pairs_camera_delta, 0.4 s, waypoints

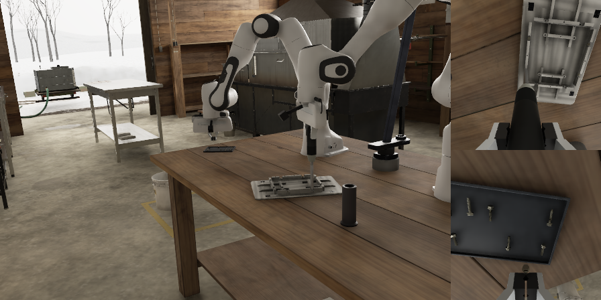R -61 -61 2204, 7 97 24, -100 5 8, 2. L 283 -54 1427, 4 97 23, -12 -22 97, 31. Camera 523, -6 -97 -24

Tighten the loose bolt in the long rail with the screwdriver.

R: position x=+0 y=+0 z=+0 rotation rx=+0.2 ry=-0.6 rz=+0.3 grip=-2 | L: position x=+0 y=+5 z=+1 rotation rx=+0.1 ry=+0.0 rz=+0.0 grip=-31
